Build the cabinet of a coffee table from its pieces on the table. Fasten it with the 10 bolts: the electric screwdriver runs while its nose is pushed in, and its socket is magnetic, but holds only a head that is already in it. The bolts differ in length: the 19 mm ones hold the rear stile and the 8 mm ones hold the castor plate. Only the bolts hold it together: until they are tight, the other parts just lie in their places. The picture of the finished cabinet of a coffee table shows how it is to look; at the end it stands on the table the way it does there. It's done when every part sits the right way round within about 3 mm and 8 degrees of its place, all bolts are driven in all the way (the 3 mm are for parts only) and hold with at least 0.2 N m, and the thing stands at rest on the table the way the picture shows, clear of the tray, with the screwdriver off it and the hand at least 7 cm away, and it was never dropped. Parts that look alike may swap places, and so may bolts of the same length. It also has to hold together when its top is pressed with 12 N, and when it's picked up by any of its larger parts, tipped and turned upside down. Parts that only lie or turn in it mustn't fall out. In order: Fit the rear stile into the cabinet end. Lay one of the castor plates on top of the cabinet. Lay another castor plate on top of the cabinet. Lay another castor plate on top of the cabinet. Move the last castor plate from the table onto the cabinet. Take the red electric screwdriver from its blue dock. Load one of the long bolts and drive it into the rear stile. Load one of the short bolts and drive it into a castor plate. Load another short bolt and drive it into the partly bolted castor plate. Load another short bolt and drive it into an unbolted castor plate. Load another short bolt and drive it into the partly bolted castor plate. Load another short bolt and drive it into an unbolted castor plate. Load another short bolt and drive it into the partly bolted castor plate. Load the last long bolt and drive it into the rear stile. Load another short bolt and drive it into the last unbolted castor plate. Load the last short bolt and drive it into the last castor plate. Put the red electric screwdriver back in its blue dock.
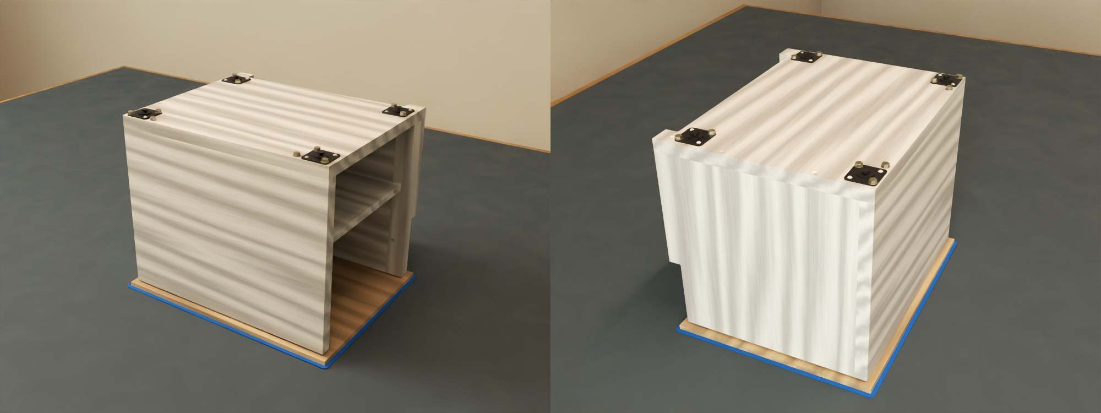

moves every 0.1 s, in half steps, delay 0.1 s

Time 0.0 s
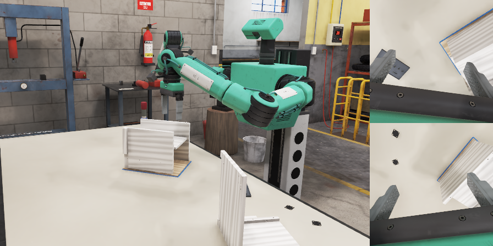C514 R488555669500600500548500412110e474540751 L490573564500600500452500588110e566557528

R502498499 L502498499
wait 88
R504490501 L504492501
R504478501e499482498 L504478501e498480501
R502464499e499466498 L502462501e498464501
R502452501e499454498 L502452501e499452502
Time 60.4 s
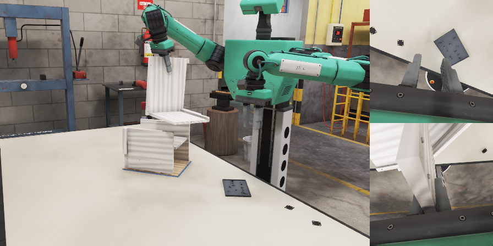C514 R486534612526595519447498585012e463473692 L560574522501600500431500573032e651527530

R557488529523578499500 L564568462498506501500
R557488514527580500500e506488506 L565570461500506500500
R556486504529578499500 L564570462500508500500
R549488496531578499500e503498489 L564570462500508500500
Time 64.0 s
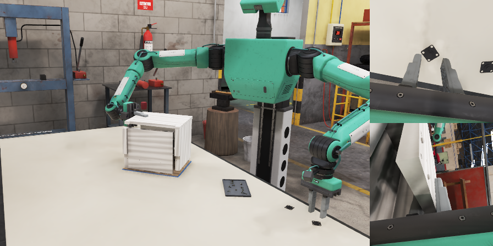C514 R461587615578502437501400498012e447530719 L608634492500600500446500584032e681544540

hold
R502494501496500495500
hold
R502494501496500495500
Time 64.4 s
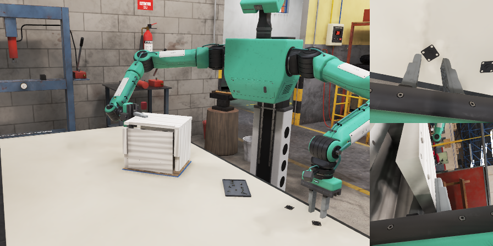C514 R461588615578501437500400499012e447530718 L609634492500600500446500584032e681544540

R501494502
hold
hold
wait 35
L501502502500500500479
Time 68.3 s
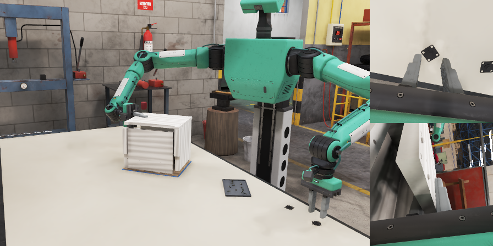C514 R461588615578500437500400499012e447531718 L608634492500600500446500584032e681544540

R501498504496502495500 L502510501
R498504507 L504520501500502500500
R494508508 L504526501500504500500
R494508508 L502528501
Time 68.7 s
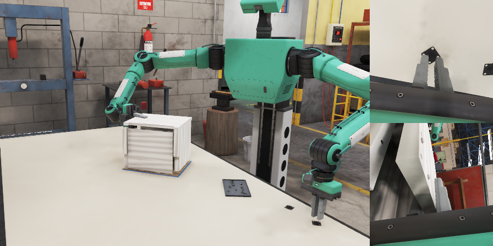C514 R460590616577500436500400500012e447532718 L609638492500600500448500585011e680546540

R497506505 L502520501
R499502504 L502510501
hold
L502500501
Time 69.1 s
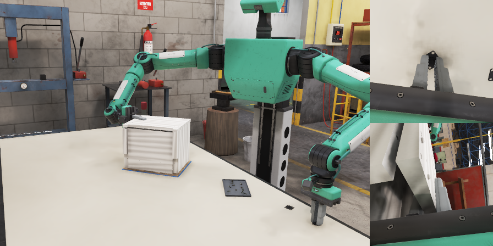C514 R459591617577500436500400500012e447533718 L609641492500600500448500585011e679547540

L502500501500500500489
hold
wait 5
L502496501
L502490501
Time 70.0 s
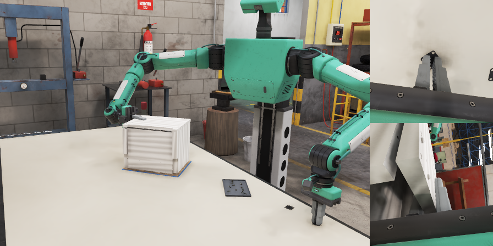C514 R459591617577500436500400500012e447533718 L609641492500600500448500585005e679547540

L501482502
L501474502
L501474502
L500480500
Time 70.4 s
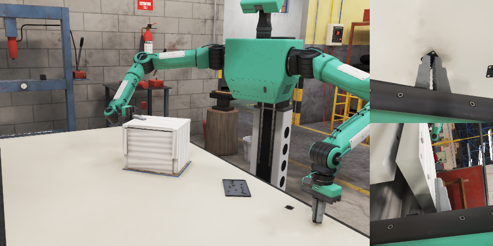C514 R459591617577500436500400500012e447533718 L609638492500600500448500585005e681546540

L501488502
hold
L501498502
hold
